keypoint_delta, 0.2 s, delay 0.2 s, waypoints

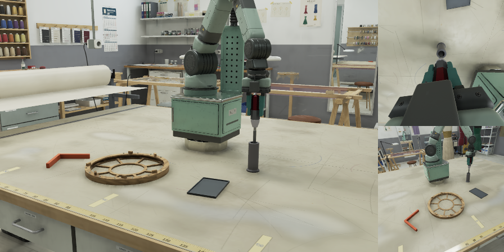R 238 244 1335, 0 100 -1, -94 0 34, 32. Camera 465, 0 22 98, 100 0 0

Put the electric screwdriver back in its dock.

R500550500470500511530500489
